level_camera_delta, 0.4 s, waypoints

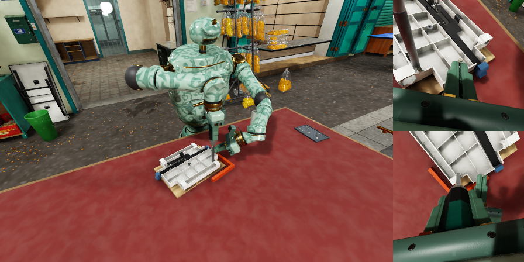R 48 416 593, 1 100 -1, -25 1 97, 33. L 58 548 655, -87 49 8, 10 0 100, 2. Base. Camera 598, -3 55 83, 100 5 0

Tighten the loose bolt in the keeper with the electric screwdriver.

R499504500501500500467 L499506500500500499498 B500500500
